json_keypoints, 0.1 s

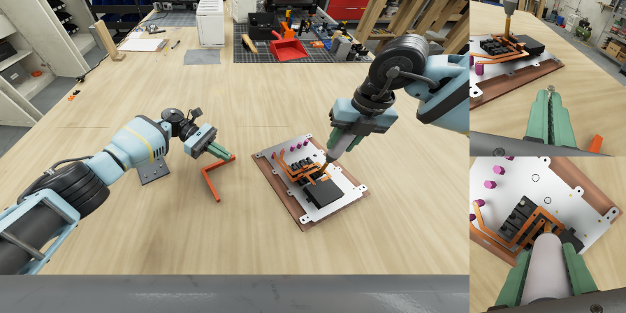R 504 -276 175, 0 0 -100, -22 -98 0, 36. L 530 24 92, -49 -84 -23, -87 49 5, 3. Base. Head 0 52. Camera 197 0 520, 61 0 -79, 0 -100 0
{"right": {"points": [504.0, -275.9, 295.3, 509.8, -248.9, 175.3, 497.8, -303.4, 175.4]}, "left": {"points": [588.9, 125.5, 119.5, 520.3, 30.0, 93.0, 540.1, 18.9, 91.9]}, "base": [0.0, 0.0, 0.000], "head": [-0.001, 0.909]}

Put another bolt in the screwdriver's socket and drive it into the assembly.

{"right": {"points": [503.8, -276.2, 290.8, 508.1, -256.8, 170.8, 499.5, -295.5, 170.8]}, "left": {"points": [584.8, 112.5, 120.1, 517.5, 15.3, 96.9, 534.9, 5.4, 96.8]}, "base": [0.1, -0.1, 0.000]}
